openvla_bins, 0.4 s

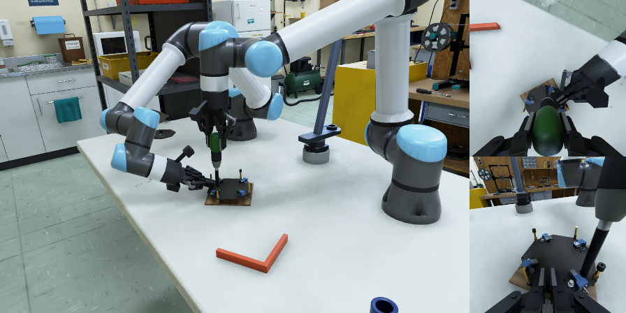R -85 83 1094, 88 29 37, 24 41 -88, 7. L -54 -46 984, 0 91 42, -82 -24 51, 36. Camera 1295, -5 -92 -38

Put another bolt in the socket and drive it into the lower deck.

128 128 128 128 128 128 25 128 128 128 128 128 128 79
